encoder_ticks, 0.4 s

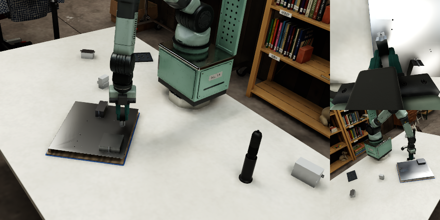R joints -1 46 14 119 -30 19 -16, 401 61 850, 0 0 -100, 83 -55 0, 20. Camera 1039 1033 1687, -54 -62 -57, -78 62 7
2034,2569,2205,3399,1702,2265,1866,20

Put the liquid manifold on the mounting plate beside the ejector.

2149,2643,2241,3229,1722,2370,1810,0
